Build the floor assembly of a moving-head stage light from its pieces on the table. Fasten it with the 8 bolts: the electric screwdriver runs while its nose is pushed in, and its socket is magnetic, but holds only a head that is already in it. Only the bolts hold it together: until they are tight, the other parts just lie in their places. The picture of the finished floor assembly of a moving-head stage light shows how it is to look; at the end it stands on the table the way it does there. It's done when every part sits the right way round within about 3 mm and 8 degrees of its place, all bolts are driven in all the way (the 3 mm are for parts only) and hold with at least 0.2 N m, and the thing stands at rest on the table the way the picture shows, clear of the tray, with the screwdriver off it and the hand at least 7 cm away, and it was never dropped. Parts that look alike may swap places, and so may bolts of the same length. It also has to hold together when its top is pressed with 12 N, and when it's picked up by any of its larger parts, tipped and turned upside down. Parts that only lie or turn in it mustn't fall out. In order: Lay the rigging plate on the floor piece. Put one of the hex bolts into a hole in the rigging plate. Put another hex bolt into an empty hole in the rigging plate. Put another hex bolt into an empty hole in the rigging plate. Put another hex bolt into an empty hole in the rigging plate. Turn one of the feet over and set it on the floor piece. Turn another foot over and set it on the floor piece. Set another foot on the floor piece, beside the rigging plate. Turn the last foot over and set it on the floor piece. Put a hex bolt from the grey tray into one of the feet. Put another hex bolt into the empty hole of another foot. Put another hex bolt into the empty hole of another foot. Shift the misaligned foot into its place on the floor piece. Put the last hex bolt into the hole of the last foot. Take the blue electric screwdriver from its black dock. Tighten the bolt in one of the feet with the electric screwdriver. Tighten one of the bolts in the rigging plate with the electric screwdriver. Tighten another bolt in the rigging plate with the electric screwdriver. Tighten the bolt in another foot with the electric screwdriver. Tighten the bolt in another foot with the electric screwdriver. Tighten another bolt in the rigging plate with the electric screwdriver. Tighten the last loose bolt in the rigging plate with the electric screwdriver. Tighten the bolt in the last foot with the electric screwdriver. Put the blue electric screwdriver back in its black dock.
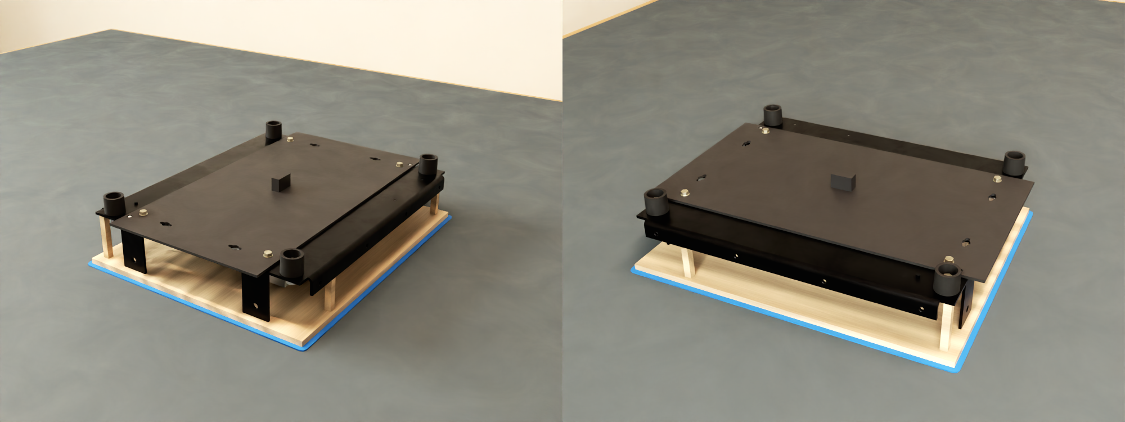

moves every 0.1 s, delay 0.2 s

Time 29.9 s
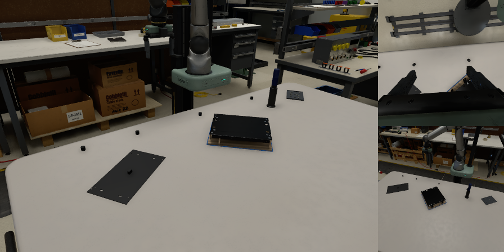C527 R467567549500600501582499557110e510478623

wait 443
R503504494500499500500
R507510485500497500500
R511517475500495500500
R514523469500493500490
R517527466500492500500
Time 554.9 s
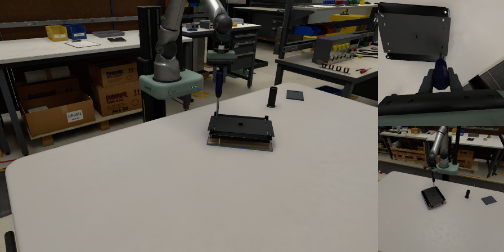C527 R532589524500600500400500505029e495482591

R500501500
R500500500
R500499500
hold
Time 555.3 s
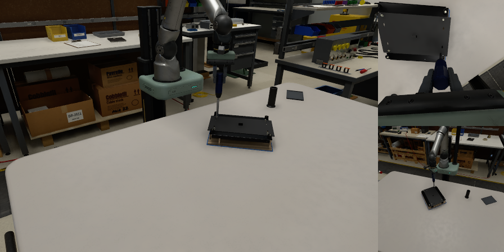C527 R532589524499600500400499505029e495482591

hold
R500501499
hold
hold
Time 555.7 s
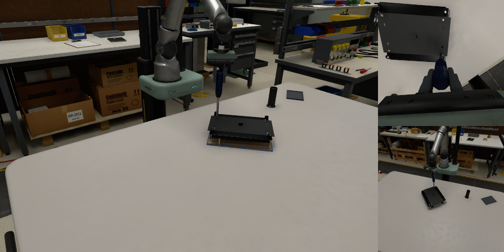C527 R532589524499600500400499505029e495482591

hold
hold
hold
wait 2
R500502500
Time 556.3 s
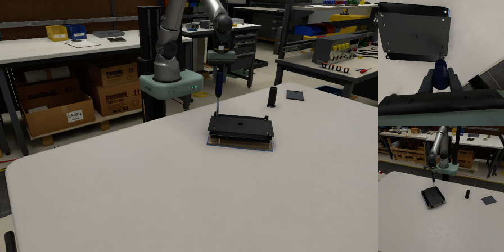C527 R532589524499600500400499505029e495482591

R500503500
R501504500
R501504500
R500504500
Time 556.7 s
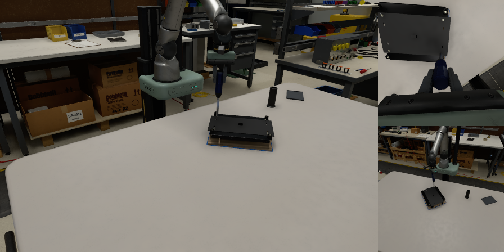C527 R532589524499600500400499505029e495482591

R500504500
R500505499
hold
hold
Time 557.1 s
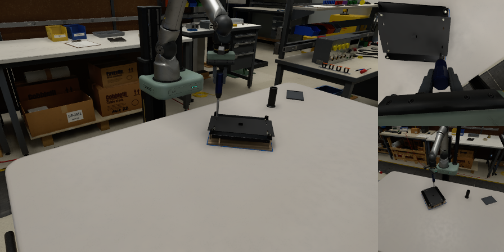C527 R532590524499600500400499505029e495483590

R500504500
hold
hold
R500504500
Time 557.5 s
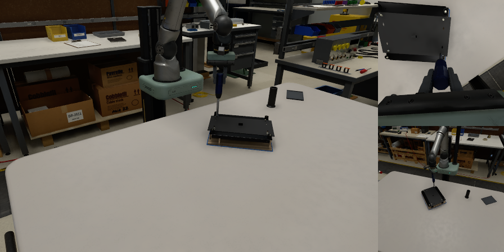C527 R532590524499600500400499505029e495483590

R500505500
hold
hold
hold
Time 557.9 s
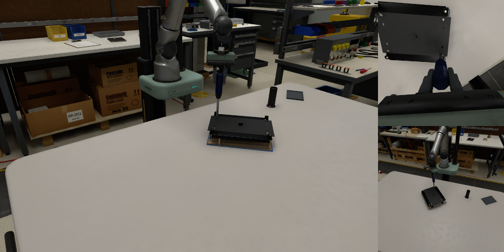C527 R532590524499600500400499505029e495483590

hold
R500505500
hold
hold
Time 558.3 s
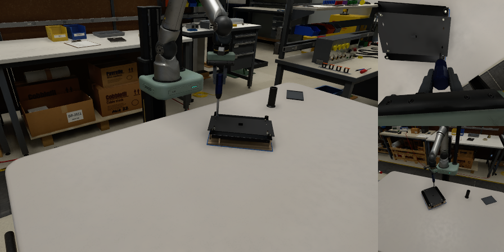C527 R532590524499600500400499505029e495483590

hold
hold
hold
hold
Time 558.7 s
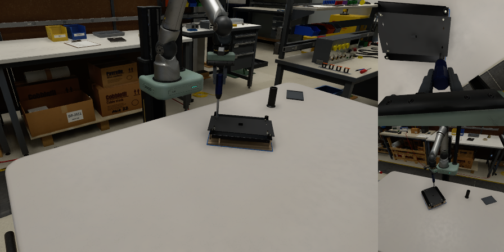C527 R532591524499600500400499505029e495483590

hold
hold
hold
R500505500
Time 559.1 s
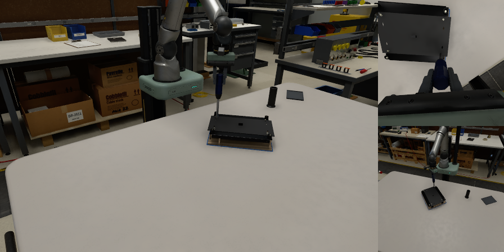C527 R532591524499600500400499505029e495483590

hold
hold
hold
hold
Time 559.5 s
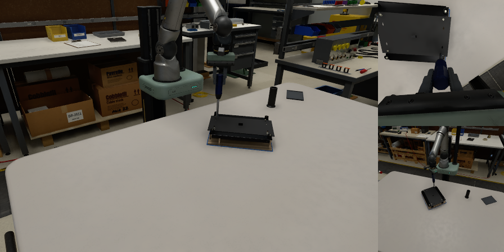C527 R532591524499600500400499505029e496483590

R500505500
hold
hold
hold
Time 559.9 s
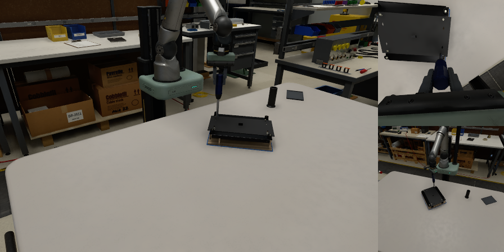C527 R532591524499600500400499505029e496483590

hold
hold
hold
hold
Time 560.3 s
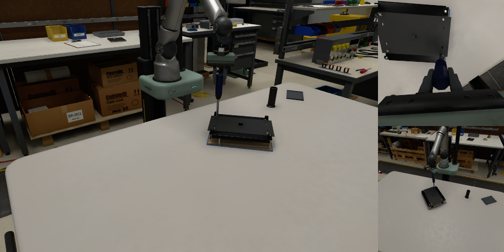C527 R532591524499600500400499505029e496483590

hold
R500505500
hold
hold
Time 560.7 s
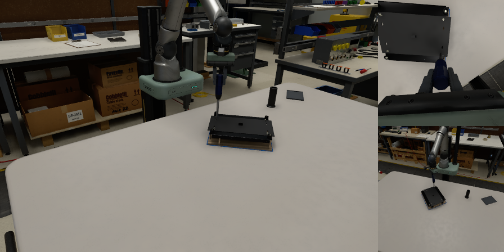C527 R532591524499600500400499505029e496483590

hold
hold
hold
hold
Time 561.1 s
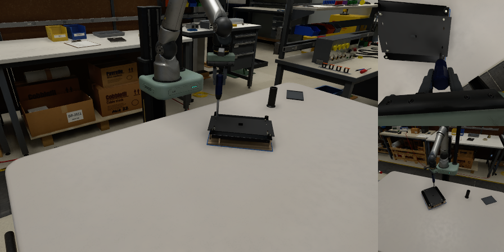C527 R532591524499600500400499504029e496483590

hold
hold
hold
hold
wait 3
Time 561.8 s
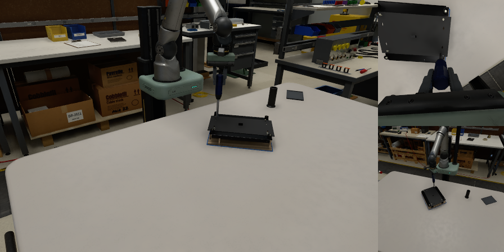C527 R532591524499600500400499505029e496483590

hold
hold
hold
hold
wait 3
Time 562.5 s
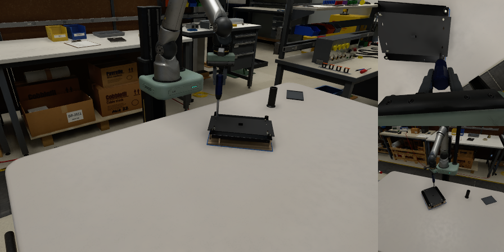C527 R532591524499600500400499505029e496483590

hold
hold
hold
hold
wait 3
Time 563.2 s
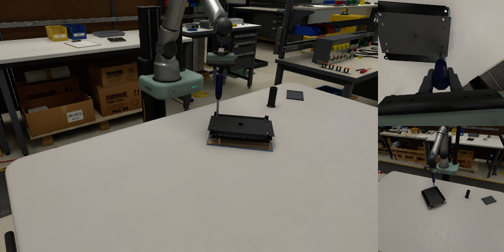C527 R532591524499600500400499505029e496483590

hold
hold
hold
hold
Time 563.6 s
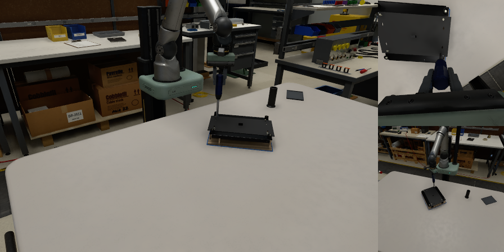C527 R532591524499600500400499505029e496483590

hold
hold
hold
hold
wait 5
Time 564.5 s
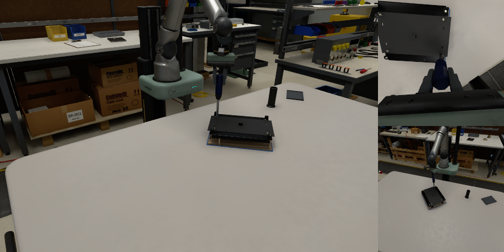C527 R532591524499600500400499505029e496483590

hold
R500503500
R501497500
R501490498
R499485491500502500500
R497481480499505500500
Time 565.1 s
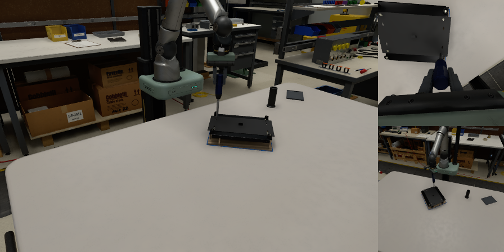C527 R532590524499600500400499505029e495483590

R494489467500509500500
R492496457500511500500
R492500453500512500500
R493501457499511500500
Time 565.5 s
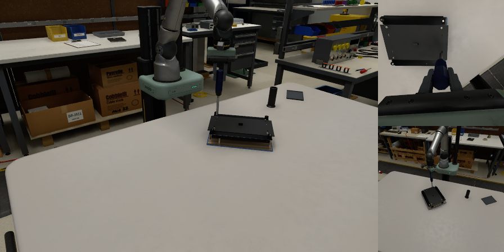C527 R530585513499600500401499515029e498485584

R495502466499508500500
R496500478500505500500
R498499490500503500500
hold
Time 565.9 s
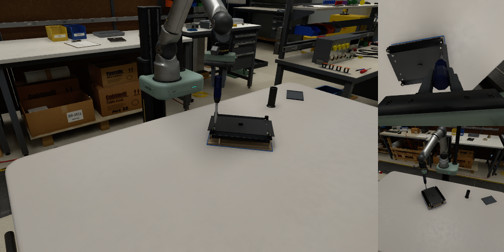C527 R527585497499600500404499528029e502490576

hold
hold
hold
hold
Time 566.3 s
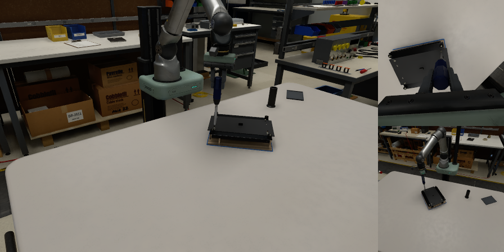C527 R527585494499600500405499530029e503491574

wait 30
R500501499
R499503496
R499504495
R499505496
R499504498
hold
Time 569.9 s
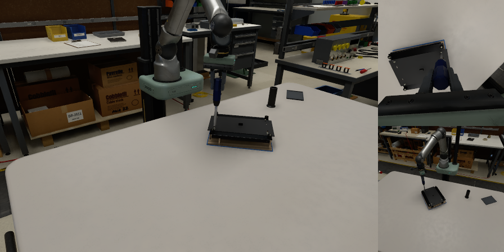C527 R526587493499600500405499530029e503492572

hold
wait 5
R499500500
R499501501
R499502501
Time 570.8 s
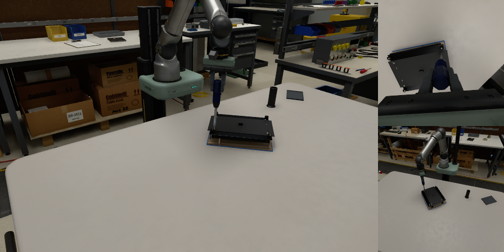C527 R526588493499600500405499530029e504492572

R500502501
hold
R500503501
R499502500
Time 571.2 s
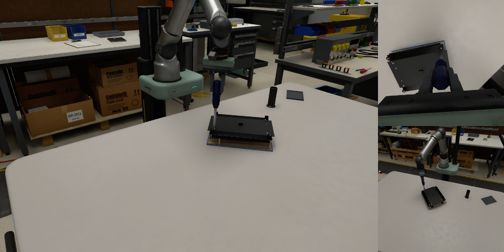C527 R526589493499600500405499530029e504492572

R499503500
R500503500500500500500
hold
R500501500
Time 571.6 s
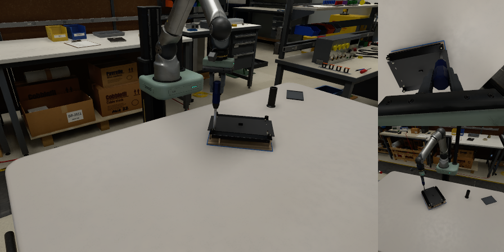C527 R526589493499600500405499530029e503492572

R500500500
R500500500
R500499500
Re503500502
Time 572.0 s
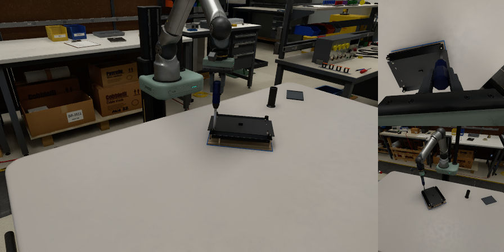C527 R526589493499600500405499530029e503492572

R500500500
hold
hold
hold
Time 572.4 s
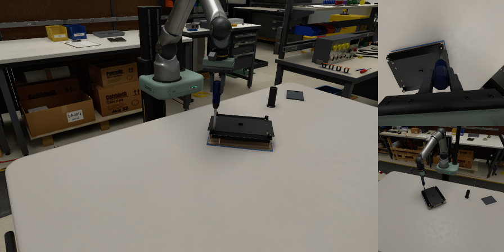C527 R526589493499600500405499530029e504492572

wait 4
R500501500
R500503500
R500504500
R500504500
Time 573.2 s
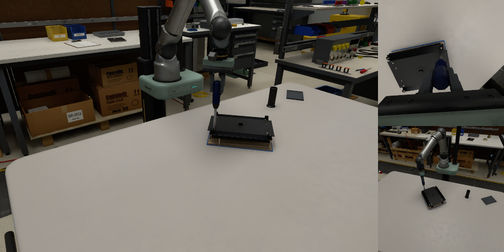C527 R526589493499600500405499530029e504492572

R500504500
R500504500
R500504500
R500504500
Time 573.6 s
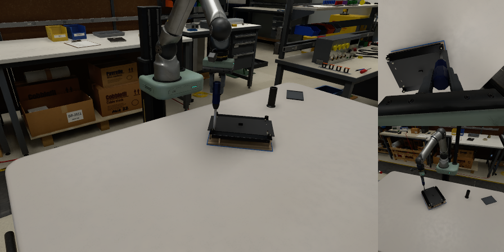C527 R526590493499600500405499530029e504492572

R500505500
hold
hold
hold
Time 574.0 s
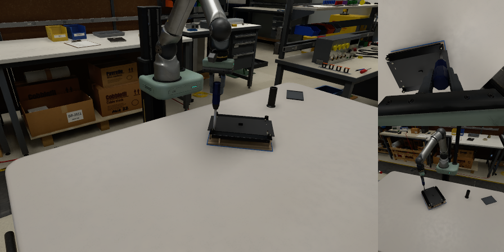C527 R526590493499600500405499530029e504492572

hold
R500505500
hold
hold
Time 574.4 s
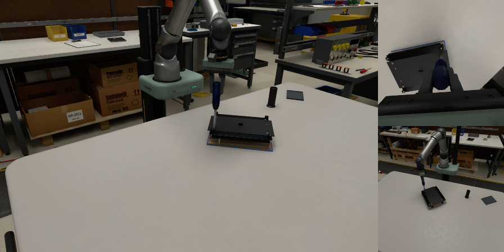C527 R526590493499600500405499530029e504492572

hold
hold
hold
hold
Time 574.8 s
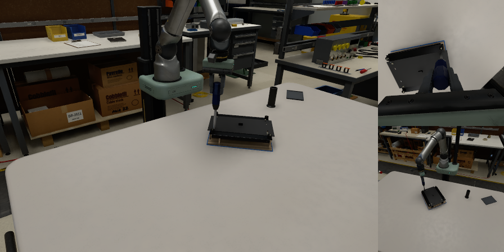C527 R526590493499600500405499530029e504493572

hold
hold
hold
hold
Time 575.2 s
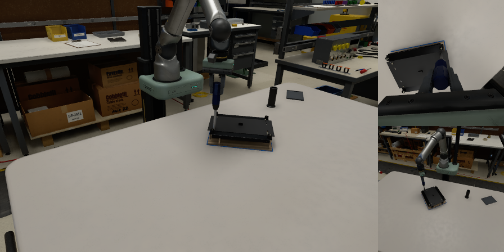C527 R526590493499600500405499530029e504493572

hold
R500504500
R500505500
hold
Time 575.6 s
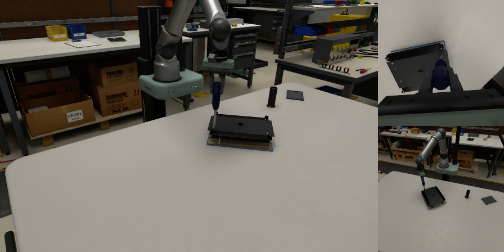C527 R526590493499600500405499530029e504493572

hold
hold
R500505500
hold
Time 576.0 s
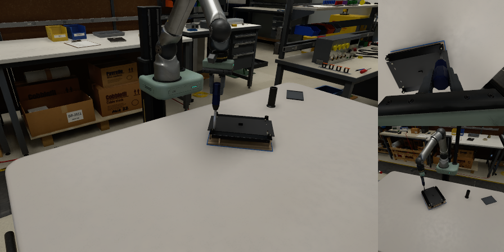C527 R526591493499600500405499530029e504493572

R501505500
hold
R500506500
R500505500
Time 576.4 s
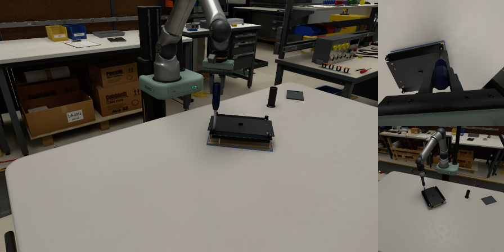C527 R526591493499600500405499530029e505493572

hold
hold
R500505500
R500506500
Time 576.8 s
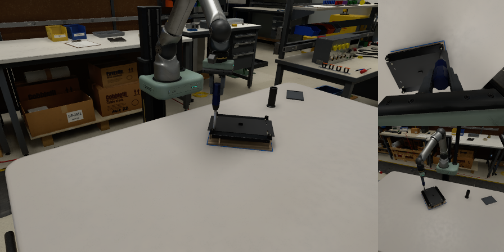C527 R526591493499600500405499530029e505493572

hold
hold
hold
hold
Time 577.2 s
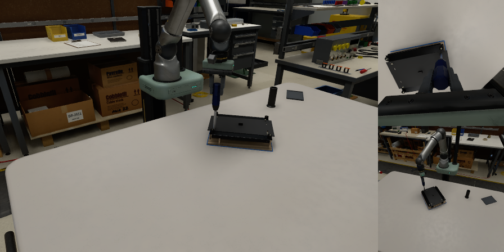C527 R526591493499600500405499530029e505493572

R500506500
hold
hold
hold
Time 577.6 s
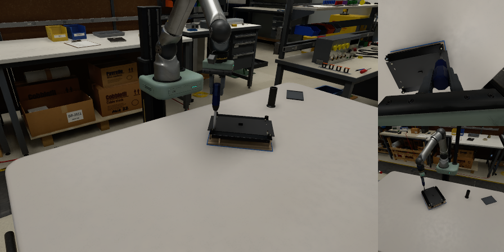C527 R526591493499600500405499530029e505493572

R501506500
hold
hold
R500506500
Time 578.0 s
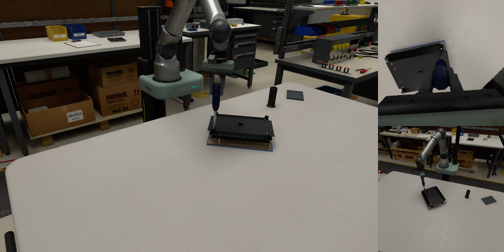C527 R526591493499600500405499530029e505493571

hold
hold
hold
hold
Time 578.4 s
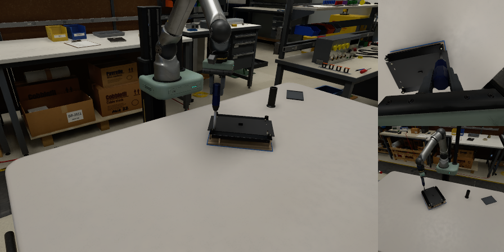C527 R526591493499600500405499530029e505493571

hold
hold
hold
hold
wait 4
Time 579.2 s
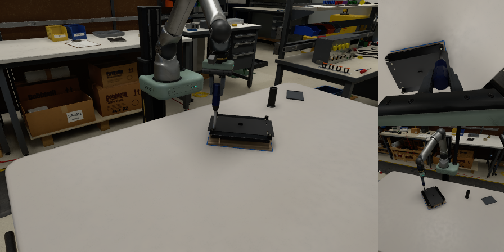C527 R526591493499600500405499530029e505493571

hold
hold
hold
hold
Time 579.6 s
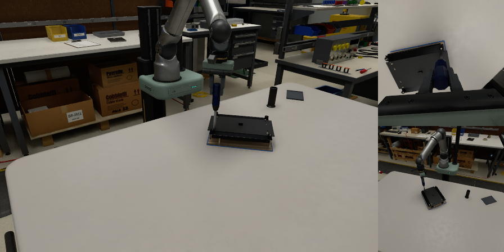C527 R526591493499600500405499530029e505493571

hold
hold
hold
hold
hold
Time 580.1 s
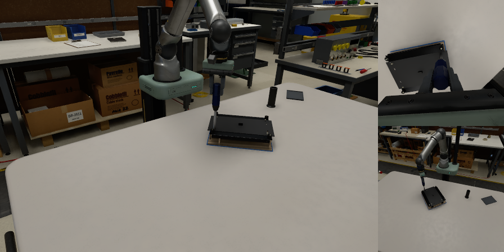C527 R526591493499600500405499530029e505493571

hold
hold
hold
hold
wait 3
